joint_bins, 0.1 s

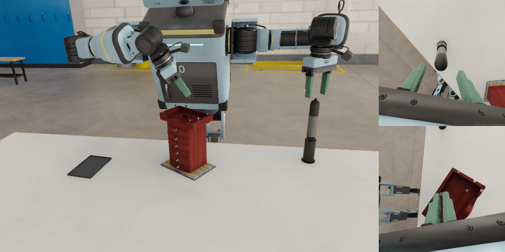R joints 118 18 -84 97 -67 71 153, 424 67 280, -22 48 -85, 96 26 -11, 6. L joints 119 97 -81 119 -84 102 -117, 336 497 263, 0 0 -100, 64 -77 0, 62. Torso joints 427. Base. Camera 1406 286 575, -90 -20 -38, -20 98 -4

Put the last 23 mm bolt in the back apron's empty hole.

122 124 127 127 124 119 125 0 128 128 128 128 128 128 128 143 128 128 128 128
